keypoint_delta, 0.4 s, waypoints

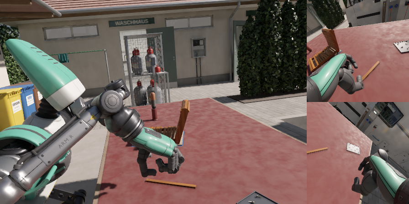R -6 289 454, 0 100 0, 99 0 13, 13, tips 17 28 106, 17 67 108, 6 43 74, -10 40 66, -21 39 59. L -30 358 694, 27 94 -20, -66 3 -75, 13, tips 18 -27 107, 18 -67 108, 6 -43 74, -10 -40 65, -21 -39 59. Base. Camera 481, -2 22 97, 100 9 0

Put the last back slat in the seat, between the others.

R500498500496501499505501501i500500500m500500500r500500499l500500500 L534571496528497507511498528t500500500m500500500r500500500l500500500 B500500500
